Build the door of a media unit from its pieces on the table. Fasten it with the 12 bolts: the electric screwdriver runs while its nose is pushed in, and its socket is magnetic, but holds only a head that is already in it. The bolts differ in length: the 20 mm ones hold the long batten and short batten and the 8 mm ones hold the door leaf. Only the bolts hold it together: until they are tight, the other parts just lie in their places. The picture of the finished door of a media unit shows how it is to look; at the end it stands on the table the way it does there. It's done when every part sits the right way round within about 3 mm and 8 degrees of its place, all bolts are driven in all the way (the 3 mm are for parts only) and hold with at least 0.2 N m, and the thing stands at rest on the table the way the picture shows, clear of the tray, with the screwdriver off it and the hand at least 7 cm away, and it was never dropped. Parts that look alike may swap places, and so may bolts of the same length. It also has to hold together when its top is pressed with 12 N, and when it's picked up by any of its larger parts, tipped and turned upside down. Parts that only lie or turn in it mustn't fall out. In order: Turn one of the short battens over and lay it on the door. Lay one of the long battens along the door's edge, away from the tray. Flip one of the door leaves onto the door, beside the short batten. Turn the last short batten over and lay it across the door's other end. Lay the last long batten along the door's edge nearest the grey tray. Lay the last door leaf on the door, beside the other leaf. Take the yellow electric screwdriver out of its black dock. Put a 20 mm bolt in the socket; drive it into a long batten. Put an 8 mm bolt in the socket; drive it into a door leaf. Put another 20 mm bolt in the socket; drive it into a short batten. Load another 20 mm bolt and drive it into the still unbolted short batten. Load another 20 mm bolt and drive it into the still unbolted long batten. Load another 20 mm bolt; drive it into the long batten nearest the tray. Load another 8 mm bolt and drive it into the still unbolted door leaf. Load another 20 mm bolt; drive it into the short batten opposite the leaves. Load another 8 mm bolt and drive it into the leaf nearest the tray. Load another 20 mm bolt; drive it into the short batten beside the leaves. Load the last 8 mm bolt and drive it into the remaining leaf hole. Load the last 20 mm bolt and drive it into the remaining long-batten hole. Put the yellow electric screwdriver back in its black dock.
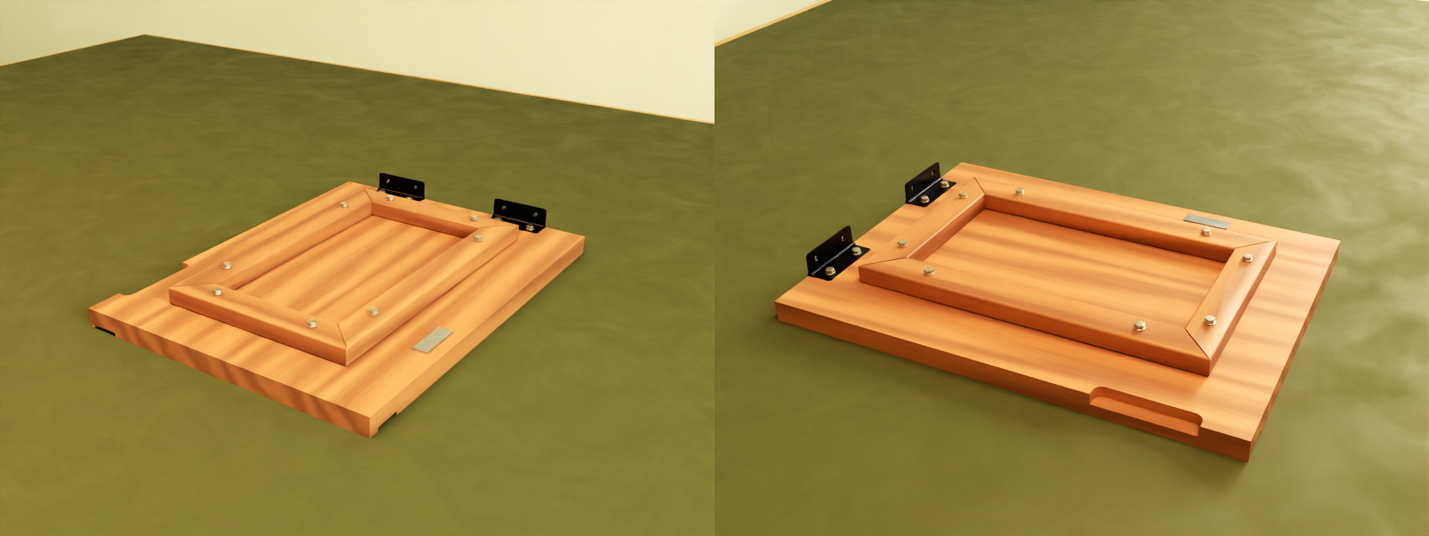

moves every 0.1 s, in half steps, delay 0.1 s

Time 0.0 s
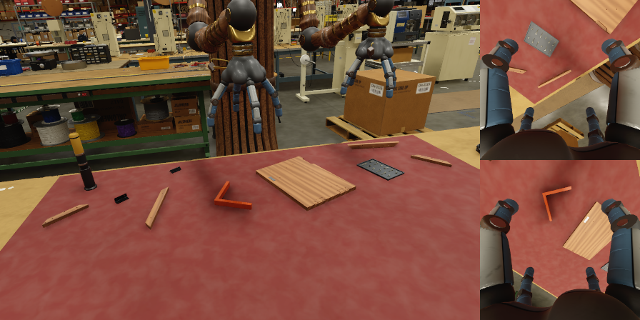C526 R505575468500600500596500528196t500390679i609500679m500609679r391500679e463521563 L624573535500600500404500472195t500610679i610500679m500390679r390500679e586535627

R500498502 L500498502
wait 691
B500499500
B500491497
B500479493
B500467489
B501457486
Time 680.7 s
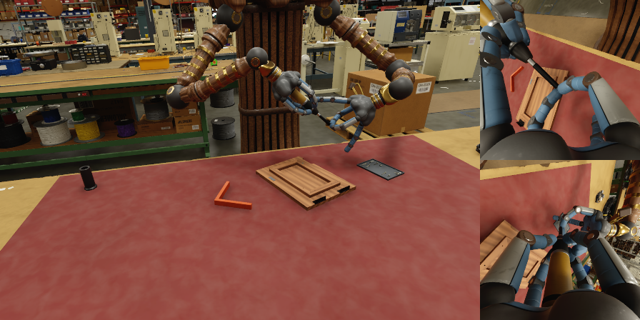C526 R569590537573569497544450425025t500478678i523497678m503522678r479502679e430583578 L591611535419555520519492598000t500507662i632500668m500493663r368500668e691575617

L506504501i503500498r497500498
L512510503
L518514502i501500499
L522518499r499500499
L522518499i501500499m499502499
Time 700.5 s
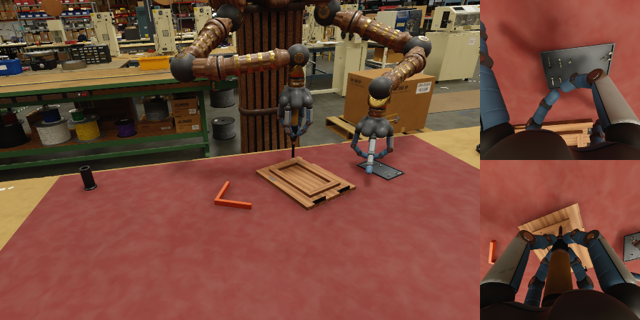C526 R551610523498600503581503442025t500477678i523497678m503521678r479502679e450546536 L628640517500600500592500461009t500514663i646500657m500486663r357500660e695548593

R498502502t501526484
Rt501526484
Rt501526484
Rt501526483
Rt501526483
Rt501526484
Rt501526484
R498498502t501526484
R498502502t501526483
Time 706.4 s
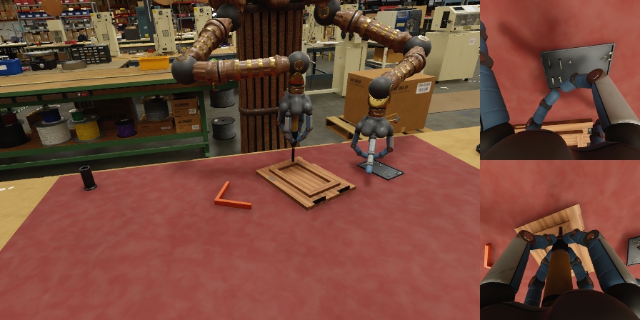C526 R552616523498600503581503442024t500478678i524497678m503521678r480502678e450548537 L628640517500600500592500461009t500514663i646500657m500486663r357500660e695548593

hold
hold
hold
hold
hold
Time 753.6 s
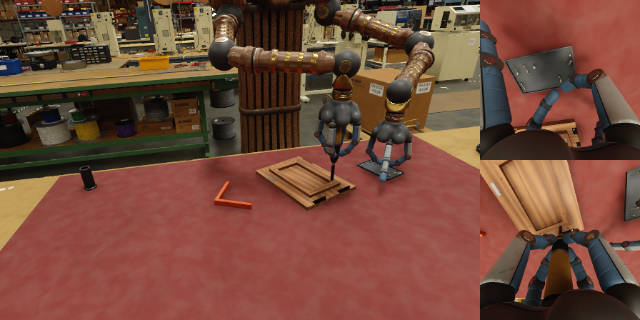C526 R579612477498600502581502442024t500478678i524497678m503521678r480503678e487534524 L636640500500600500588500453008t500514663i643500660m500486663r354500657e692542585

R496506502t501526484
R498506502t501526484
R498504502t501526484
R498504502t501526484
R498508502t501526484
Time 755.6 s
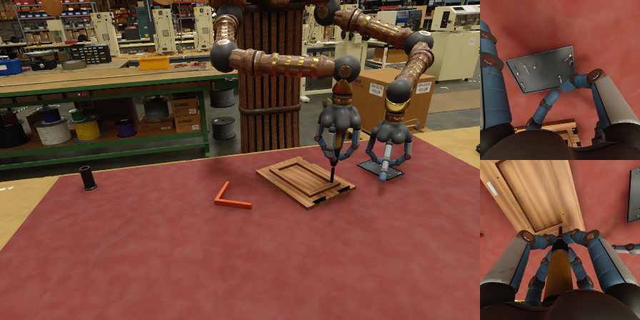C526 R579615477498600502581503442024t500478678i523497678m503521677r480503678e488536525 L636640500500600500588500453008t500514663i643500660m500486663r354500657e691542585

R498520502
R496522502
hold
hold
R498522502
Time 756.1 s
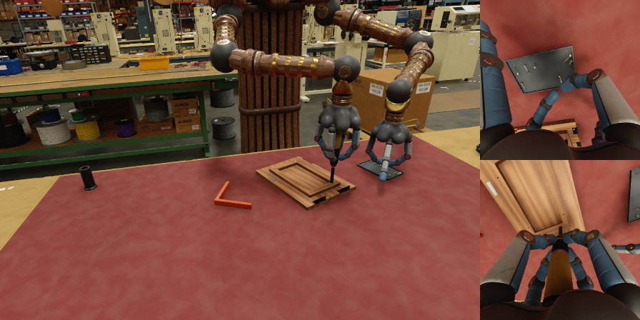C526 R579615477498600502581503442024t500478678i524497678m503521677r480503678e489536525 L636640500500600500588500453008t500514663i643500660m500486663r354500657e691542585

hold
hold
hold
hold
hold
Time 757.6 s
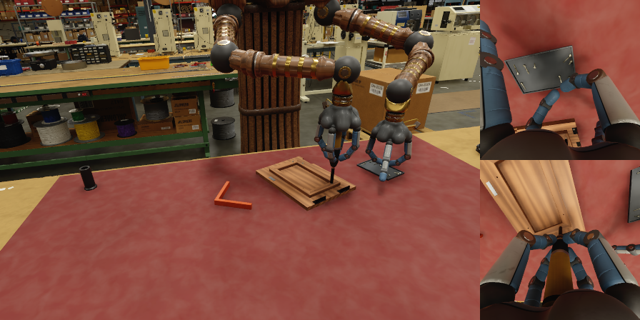C526 R579616476498600502581503442024t500478678i524497678m503521677r480503678e489537525 L636640500500600500588500453008t500514663i643500660m500486663r354500657e691542585

hold
hold
hold
hold
hold
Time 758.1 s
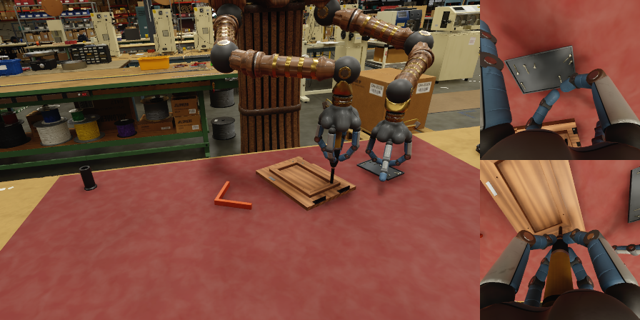C526 R579616476498600502581503442024t500478678i524497678m503521677r480503678e489537525 L636640500500600500588500453008t500514663i643500660m500486663r354500657e691542585

hold
hold
hold
hold
hold
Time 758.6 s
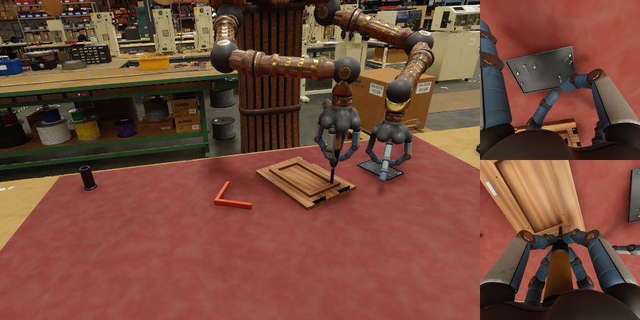C526 R579616476498600502581503442024t500478678i524497678m503521677r480503678e489537525 L636640500500600500588500453008t500514663i643500660m500486663r354500657e691542585

hold
hold
hold
hold
hold
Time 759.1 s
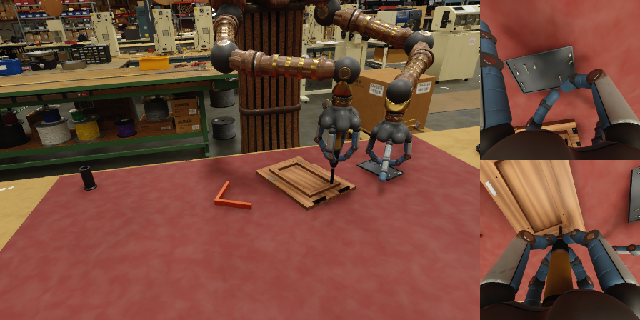C526 R579616476498600502581503442024t500478678i524497678m503521677r480503678e489537525 L636640500500600500588500453008t500514663i643500660m500486663r354500657e691542585

hold
hold
hold
hold
hold
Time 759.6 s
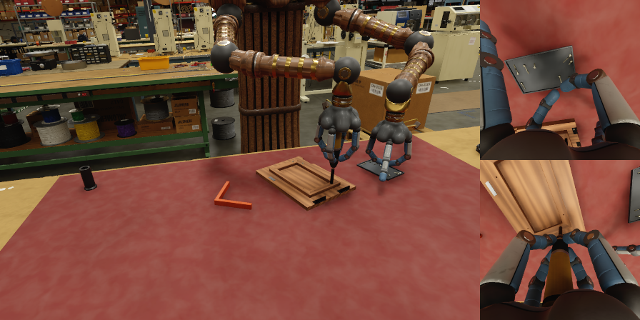C526 R579616476498600502581503442024t500478678i524497678m503521677r480503678e489537525 L636640500500600500588500453008t500514663i643500660m500486663r354500657e691542585

hold
hold
Rr537496474
Ri462506474m492464475r535494475
hold
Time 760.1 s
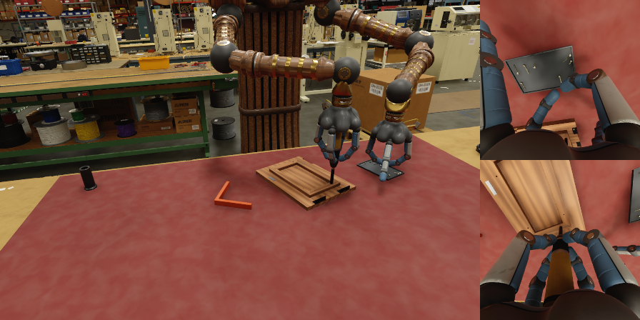C526 R579616476498600502581503442024t500478678i524496678m506521677r481504678e489537525 L636640500500600500588500453008t500514663i643500660m500486663r354500657e691542585

hold
hold
Rr536494474
Ri462505474m493464475 L498504500
Ri462506474 L498510500500502500500
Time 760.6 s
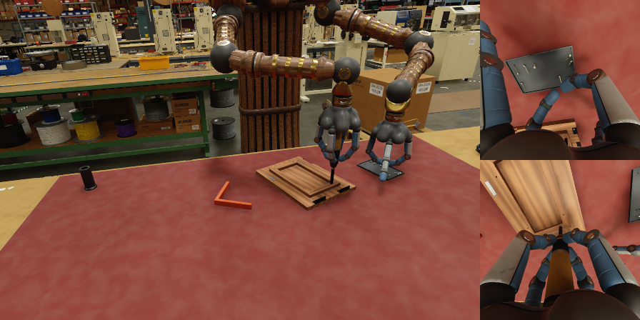C526 R579616476498600502581503442024t500478678i524496678m505521677r481504678e489537525 L636640500500600500588500453008t500514663i643500660m500486663r354500657e691543585

L498520500
L498530500500504500500
L498534500500504500500
L498530500500504500500
Rr536494474 L498524500
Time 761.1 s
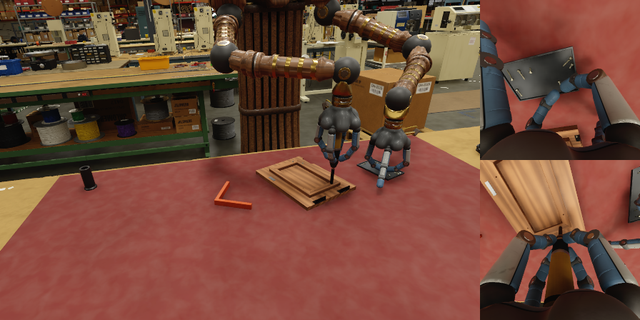C526 R579616476498600502581503442024t500478678i524497678m504521677r481503678e489537525 L636647500500600500587501450008t500514663i643500660m500486663r354500657e690546585

L496516502
Rm493464475 L498510502
L500506500e495498495
Ri462506474
Rt501527483
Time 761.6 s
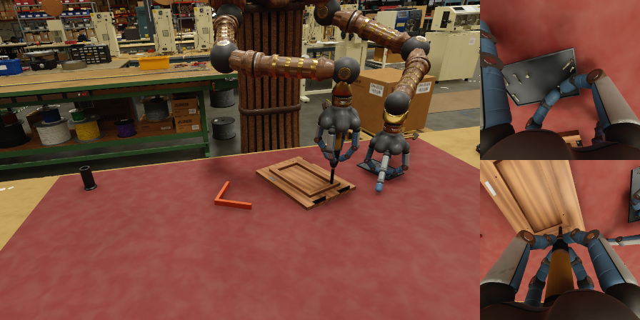C526 R579616477498600502581503442024t500478678i524497678m504521677r480503678e489537525 L636650500500600500586500449007t500513662i643500660m500486662r354500657e688547584

Rt501527483r536494474 Lt500501501m499499501
Rt501527483
Rt501527483
Rt501527483 Lt500502502
Rt501527483 Lt500497501i503500497m500503501
Rt501527483 Lt500496501m500504501
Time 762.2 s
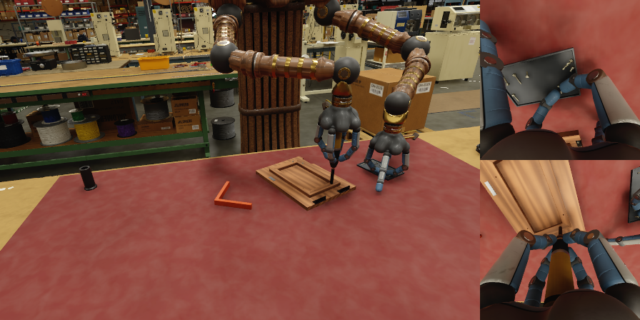C526 R579616477498600502581503442024t500478678i524497678m504521677r480503678e489537525 L636650500500600500586500449007t500513662i643500660m500487662r354500657e689547584

Rt501527483r536493474 Lt500496501m500504501
Rt501527483 Lt500496501m500504501
Rt501527483 Lt500501500m500501500
Rt501527483 L498504502t500499499i502500498m500503498r503500502
Rt501527483 Lt500498498i499500501m500504497r507500506
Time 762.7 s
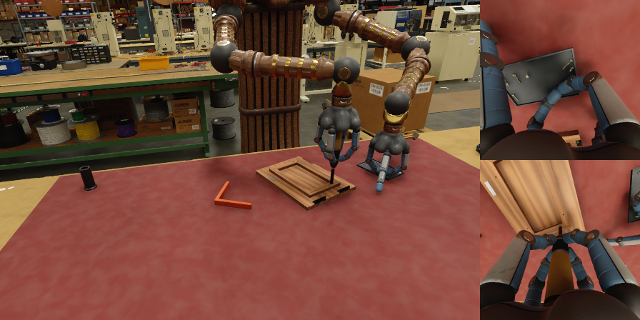C526 R579616477498600502581503442024t500478678i524497678m504521677r480503678e489537525 L636650500500600500586500449000t500508662i642500661m500492662r354500657e689547584

Rt501527483 Li498500502r508500506
Rt501527483 Li497500502r507500505
Rt501527483 L498500502t500499500i497500503m500503498r508500506
Rt501527483 L498496502i496500503r506500505
Rt501527483i462506474 L500486502i493500505r506500504
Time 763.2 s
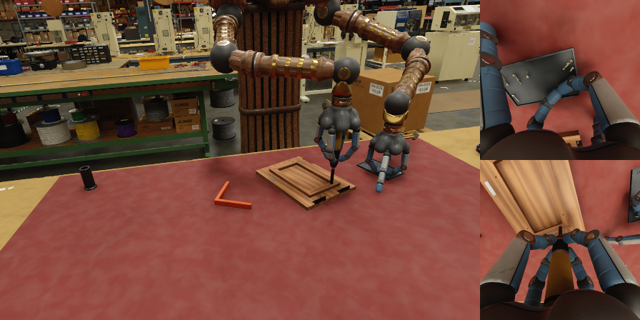C526 R579616477498600502581503442024t500478678i524497678m504521677r480503678e489537525 L636650500500600500586500449000t500508661i637500665m500492662r365500666e688547584

Rt501527483 L502476502r508500505
Rt501527483 L500466502r507500504
Rt501527483 L498460500i496500502r506500504
Rt501527483 L498466500
Rt501527483 L498476500i496500502
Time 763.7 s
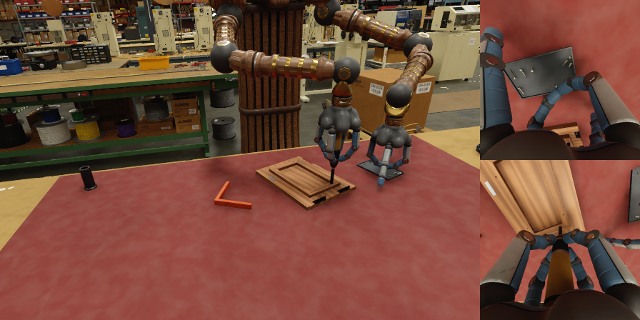C526 R579616477498600502581503442024t500478678i524497678m503521677r480503678e489537525 L637642500500600500586500449000t500508662i629500670m500492662r375500672e691543585

Rt501527483 L498488500i495500503
Rt501527483
Rt501527483
Rt501527483
Rt501527483
Rt501527483
Rt501527483
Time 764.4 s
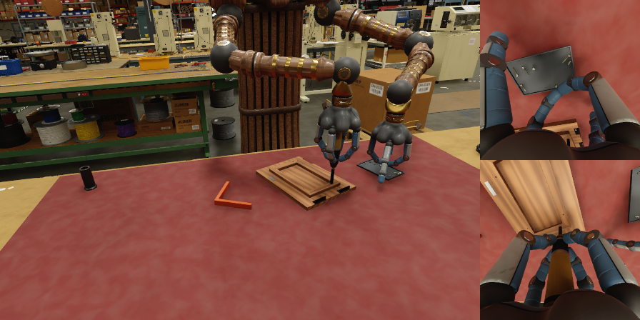C526 R579616477498600502581503442024t500478678i524497678m503521677r480503678e489537525 L636641500500600500586500449000t500508662i624500673m500492662r376500673e691543585

Rt501527483
Rt501527483 Lt500498499
Rt501527483 Lm499503498
Rt501527483
Rt501527483
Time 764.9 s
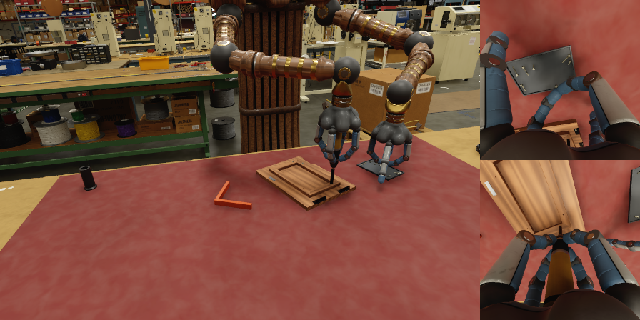C526 R579616477498600502581503442024t500478678i524497678m503521677r480503678e489537525 L636641500500600500586500449000t500507662i624500673m500492662r376500673e691543585

Rt501527483 Lm500503498
Rt501527483
Rt501527483
Rt501527483
Rt501527483
Rt501527483
Rt501527483 L498498502
Rt501527483 L498492502
Rt501527483 L498484502
Rt501527483 L496468502500496502500
Rt501527483 L493452505501490506500e508480501
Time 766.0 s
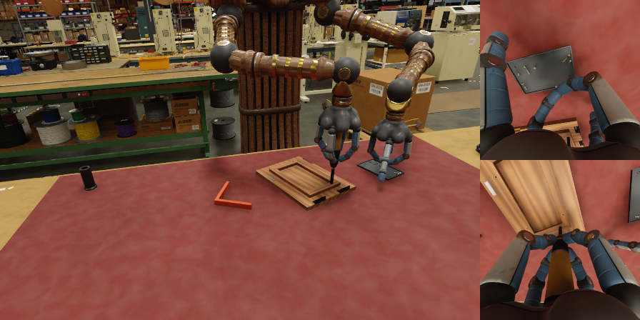C526 R579616477498600502581503442024t500478678i524497678m503521677r480503678e489537525 L636638500499600500586501450000t500507662i624500673m500492662r376500673e692542585

Rt501527483 L486440514503480510500
Rt501527483 L479436523506466515500
Rt501527483 L471446528509452523500
Rt501527483m493464474 L464460533513442527500e516528534
Rt501527483 L460478539518438530500
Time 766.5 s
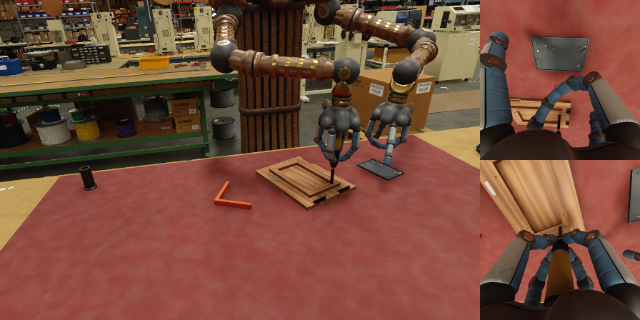C526 R579616477498600502581503442024t500478678i524498678m503521677r480503678e489537525 L631623505485599502597515479000t500507662i624500673m500492662r376500673e697540591

Rt501527483 L461490541522436532500e507550541
Rt501527483 L459498541526436531500
Rt501527483 L455502542530438529500
Rt501527483i462505474 L453502542534440530500e493556541
Rt501527483 L455502542536442530500
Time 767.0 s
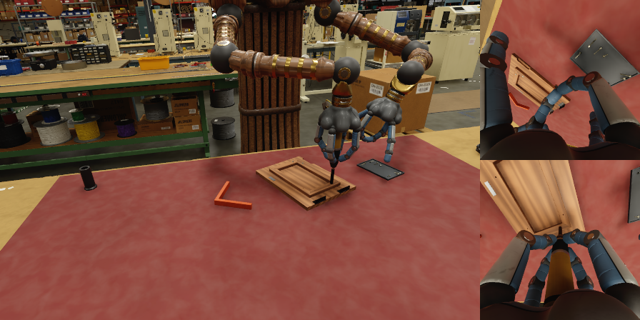C526 R579616477498600502581503442024t500478678i524498678m503521677r480502678e488537525 L618621517456590506583538542000t500507662i624500673m500492662r376500673e699553603

Rt501527483 L457500541540444527500
Rt501527483m494464475 L457498541544446529500e489552540
Rt501527483 L456494540548450528500
Rt501527483r536494474 L456492540550452528500
Rt501527483 L460492537547458525500
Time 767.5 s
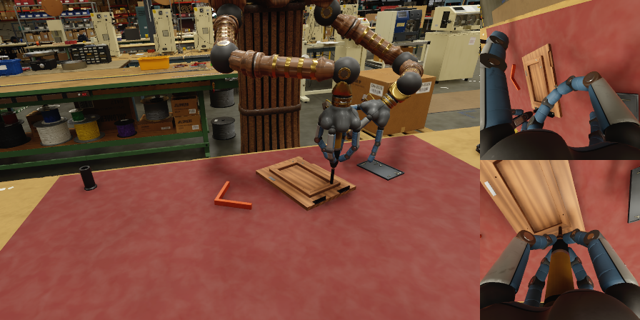C526 R579616477498600502581503442024t500478678i524498678m503521678r480502678e489537525 L606620528431571509538526589000t500507662i624500673m500492662r376500673e697567616

Rt501527483 L466492534541464521500
Rt501527483 L473492525532474516500e489524526
Rt501527483 L480496517524484511500
Rt501527483 L489498507513492507500
Rt501527483
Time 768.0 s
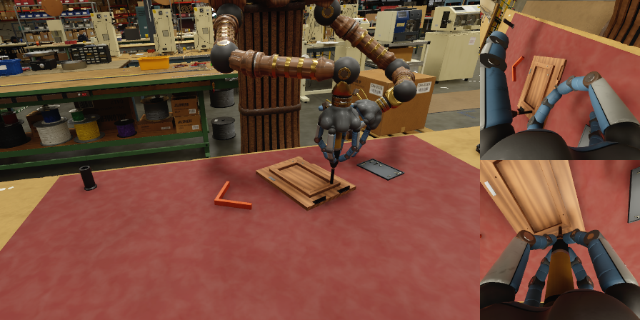C526 R579616477498600502581502442024t500478678i524498678m503521677r480502678e489537525 L598618534418557509510499599000t500507662i624500673m500492662r376500673e694575625

Rt501527483r536495474
Rt501527483
Rt501527483
Rt501527483
Rt501524485i465505477m495467478r533495478
Rt501519490i473505484m494474485r526494485
Rt501513493i480505489m494482490r518494490
Rt501510495i484505492m494486493r514494493
Rt501508496i488504494m495489495r511495495
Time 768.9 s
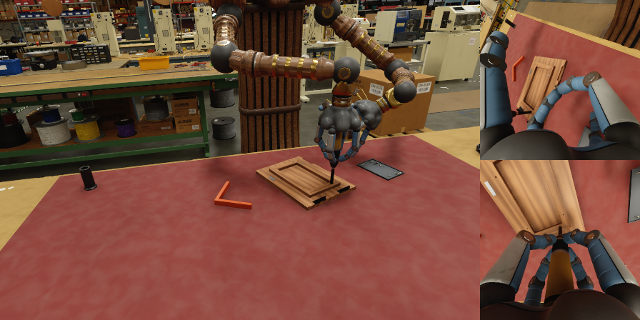C526 R579616477498600502581502442025t500477679i524498678m503522678r479502678e489537525 L598618534418556509510499599000t500507662i624500673m500492662r376500673e694576626

Rt501507497i490504496m496492496r509496496
Rt501506498i492503497m497494497r508497497
Rt501505497i493503497m497495497r506497497
Rt501505498i494503497m497495498r506497498
Rt501504498i495502498m497496499r505498498
Rr504498498
Rt500510495i487502494m498487494r514498493
Rt500519490i474502485m499475485r527498484 Lm501503498
Rt500528483i462501474m499463474r538499473
Rm499463474r538499473
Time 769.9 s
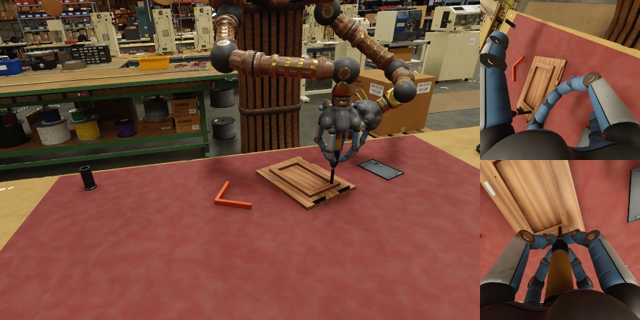C526 R579616477498600502581502442026t500477679i524498678m501522678r479501678e489537525 L598618534418556509510499599000t500507662i624500673m500492662r376500673e694576625

hold
Lm500503498
hold
Rm499463474
hold
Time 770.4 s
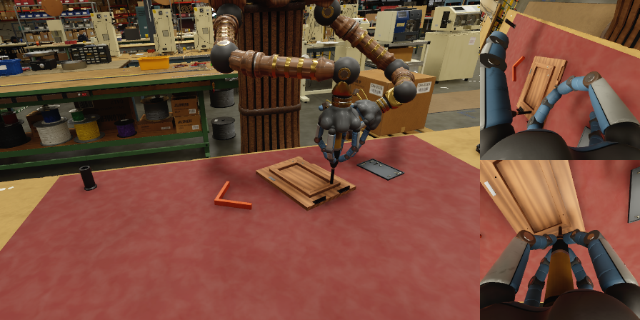C526 R579616477498600502581503441025t500478678i523498678m502522678r479502678e489537525 L598618534418556509510499599000t500507662i624500673m500492662r376500673e694576626

Ri463500474
Rm500463474r538499473
hold
hold
R496512502r537500474
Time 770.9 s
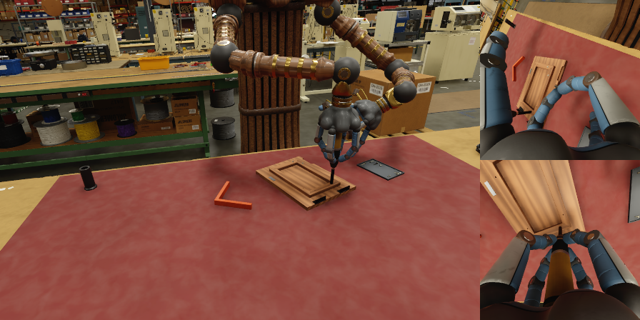C526 R579616476498600502581503441025t500478678i524498678m502522678r480502678e489537525 L598618534418556509510499599000t500507662i624500673m500492662r376500673e694576626

R486504504497500492500
R476496503498500482500
R466496504497500472500e415526516 L496498502
R460500505496500468500
R460504505496500466500
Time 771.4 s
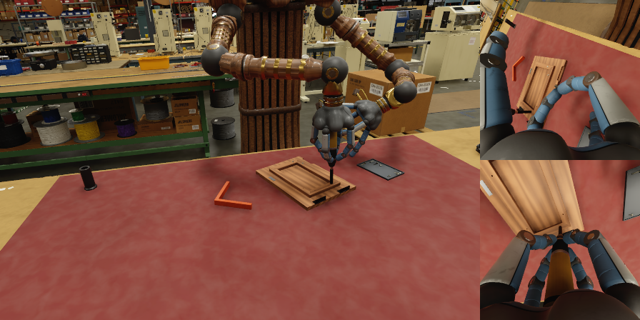C526 R576616477510600501581492442025t500478678i524498678m502522678r480502678e477540527 L598618534418556509510499599000t500507662i624500673m500492662r376500673e694576626

R460508505496500468500i462500474
R464508504496500470500
R470508504497500474500
R480502502498500484500
R490494501499500492500
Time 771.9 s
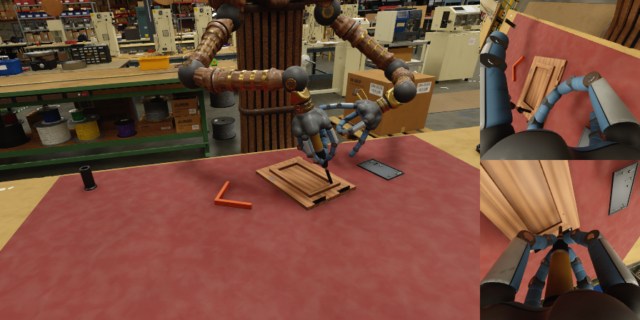C526 R568617478537593498575468442025t500478678i524498678m503522678r480503678e455553538 L598618534418556509510499599000t500507662i624500673m500492662r376500673e694576626

R504480502e501490494
R514472502m500463473
R512476503
hold
hold
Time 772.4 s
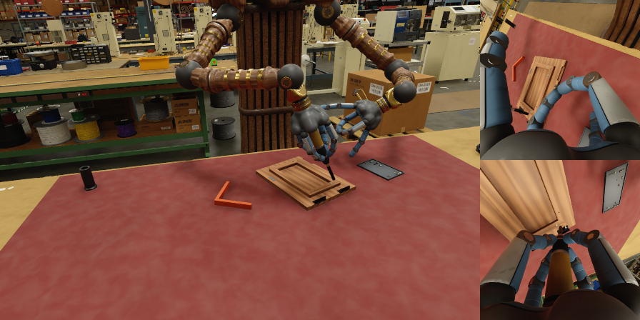C526 R569613478540591497574466442025t500478678i524498678m503522678r480503678e453552538 L598618534418556509510499599000t500507662i624500673m500492662r376500673e694576626

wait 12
Lm499503498
hold
hold
hold
Lm500503498
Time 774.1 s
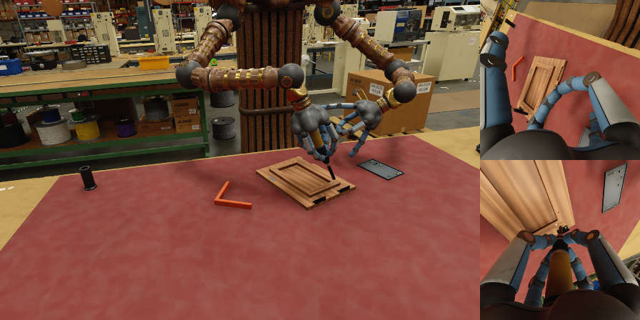C526 R569613478540591497574466442025t500478678i524498678m503522678r480503678e453552538 L598618534418556509510499599000t500507662i624500673m500492662r376500673e694576626

hold
hold
hold
hold
hold
hold
hold
Ri462500474r537500474
hold
Rm500463473
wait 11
Rr537499474
hold
hold
Rm501462473
hold
hold
hold
hold
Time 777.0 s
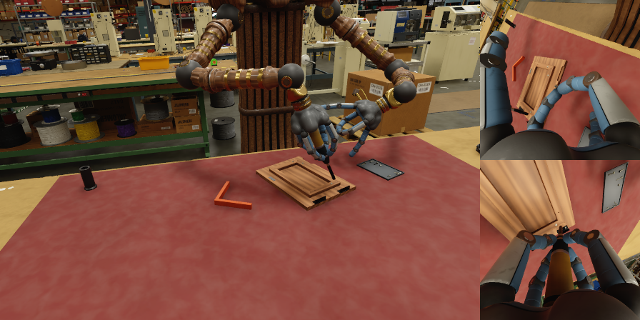C526 R569613478540591497574466442025t500478678i524497678m504522678r480503678e453552538 L598618534418556509510499599000t500507662i624500673m500492662r376500673e694576626

hold
Rm500462473
hold
hold
hold
hold
Ri462501474
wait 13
Lm501503498
Rt500526484
Rr537498474
hold
Lm500503498
hold
Rm499462472
R498492502 L498498502498498500500
R497484504 L498498502494492501500
R493474511500502498500 L498498504492488501500
R487468524502502496500 L498498504492488501500
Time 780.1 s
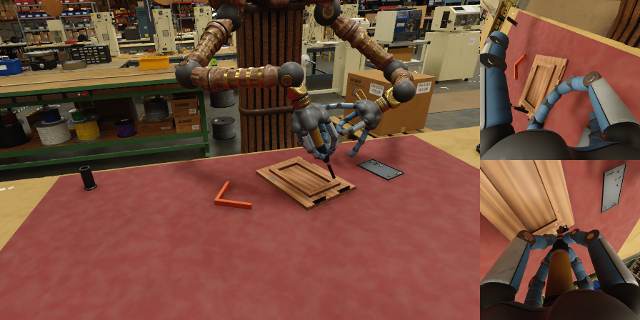C526 R569612478540591497574466442025t500478678i524497678m503522678r480503678e453552538 L598618534417556504506502600000t500507662i624500673m500492662r376500673e694577628

R481464543503504492500i462502474 L498498504492488501500
R471462560503506488500e444516535 L498498504492488501500
R465464575502508486500 L498498504494492501500
R460470587504508483500
R459476594506508481500e431546577
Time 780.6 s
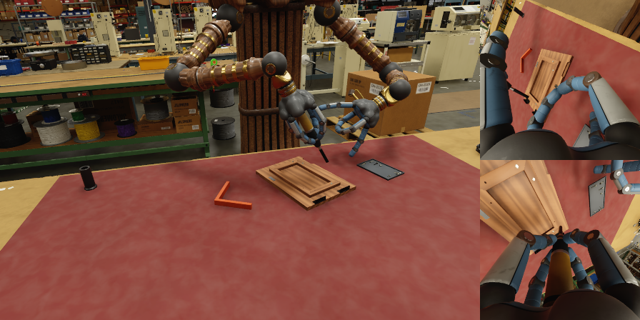C526 R562602493549587496567459438025t500478678i524497678m503522678r480503678e440556546 L598618534417555493497508600000t500507662i624500673m500492662r376500673e693581637

R457478594506508481500
R459478594506506481500
R461476593508506481500e448544589
R463474593508506483500
R465474593508506483500
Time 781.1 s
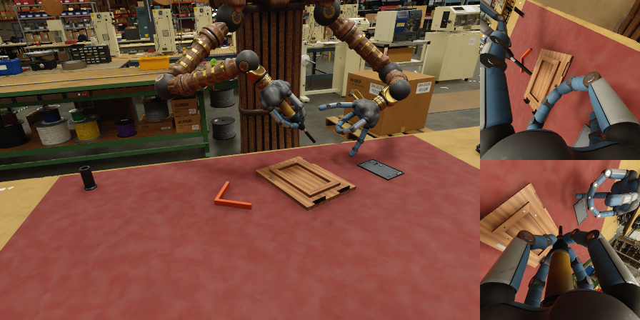C526 R551596517563577495553451431025t500478678i524497678m503522678r480503678e422569570 L598618534417555493497508600000t500507662i624500673m500492662r376500673e693581637

R476478587506506483500e471536590
R493480575506504485500
R515484559507502489500
R539488536505502493500
R558494517
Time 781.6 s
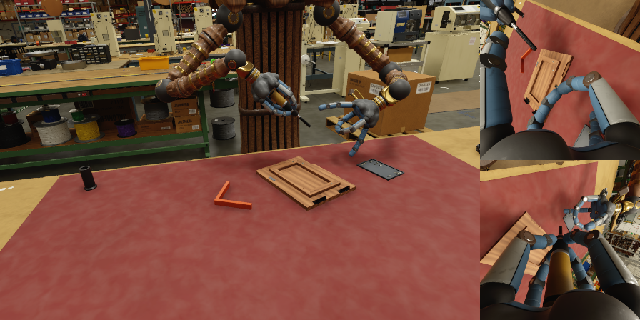C526 R550591537573568494543448426025t500478678i524497678m503522678r480503678e415579592 L598617534417555493497508600000t500507662i624500673m500492662r376500673e693581637

R571496506
R568498500
R556498497
R538498497
R522498499
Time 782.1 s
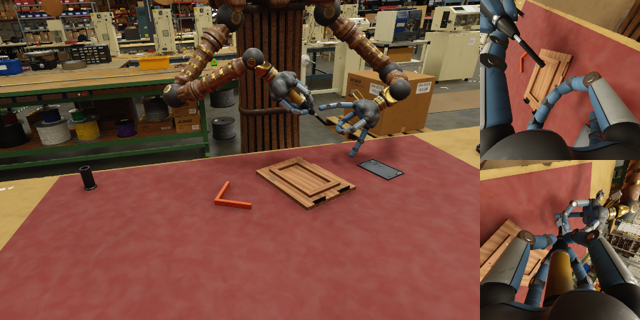C526 R567591537573568495543449425025t500478678i524497678m503522678r480503678e427582580 L598618534417555493497508600000t500507662i624500673m500492662r376500673e693581637

R510496501
R502496502
hold
R498498502
hold
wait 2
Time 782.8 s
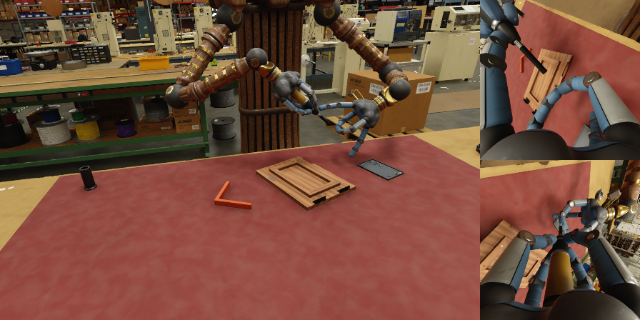C526 R569591537573568495542449425025t500478678i524497678m503522678r480503678e429583578 L598618534417555493497508600000t500507662i624500673m500492662r376500673e693581637

hold
hold
hold
Lm499503498
hold
hold
hold
Lm500503498
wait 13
L498498502
Rr537497473 L494494503500498500500i501500499m500502499
L490490503498496500500i502500499r499500499e502496502
L485486506496494500500i503500498r497500498
L481480506496494500500i503500498r496500498
L479480507496494500500i503500498r496500498
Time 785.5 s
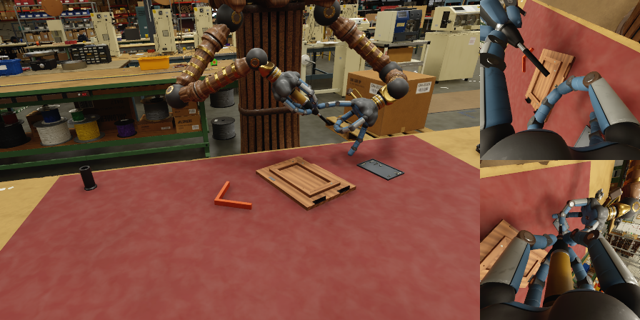C526 R569591537573568495542449425025t500478678i524497678m503521678r480503678e429583578 L596615535417555490494509599000t500507662i626500672m500492662r374500672e693581639

L481482506496494500500i503500498r497500498
L487488506t500499499i503500498
L492490503r498500499
L496496502i502499499m500501499
L496498502r499500499
